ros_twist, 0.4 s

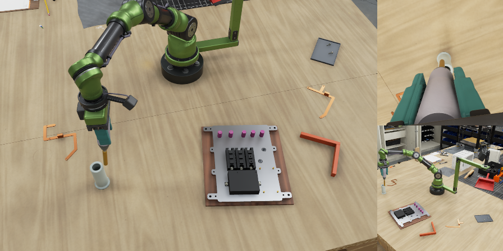R 442 -313 251, 3 2 -100, 98 -17 2, 38. Camera 1047 -240 1033, -59 15 -79, 24 97 0

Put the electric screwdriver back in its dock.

twist: {linear: {x: -0.003, y: -0.058, z: 0.004}, angular: {x: 0.00, y: 0.00, z: 0.01}}
gripper: {position: 0.028}
